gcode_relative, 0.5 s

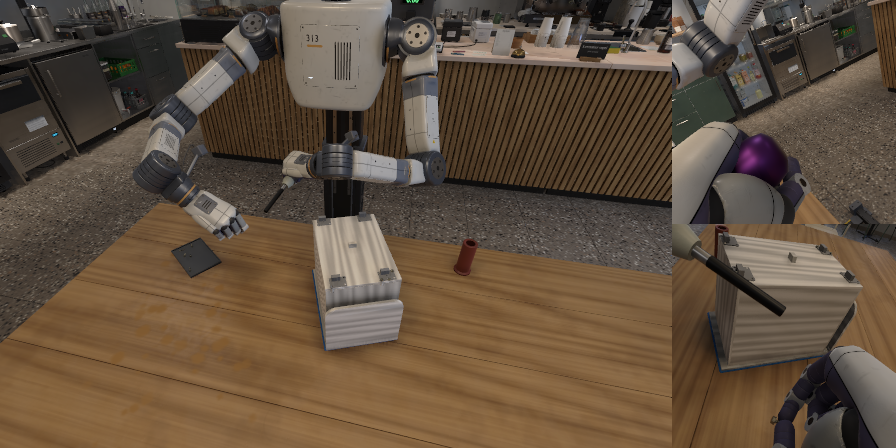R 525 -154 183, -32 11 -94, 30 95 1, 0, tips 17 41 106, 19 53 108, 6 45 63, -11 43 56, -22 42 51. L 330 -44 235, -44 -22 -87, 25 90 -36, 0, tips 37 -65 102, 20 -35 72, 6 -34 71, -9 -32 64, -22 -31 61. Base. Camera 1104 223 712, -77 -16 -62, -21 98 0

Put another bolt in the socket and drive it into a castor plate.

T1 G91 G1 X13.9 Y56.3 Z32.2 A0.8 B4.5 C1.5 S0.0
T2 M100 (index) 0.9 0.9 -1.1
T2 M100 (little) 0.9 -0.7 0.6
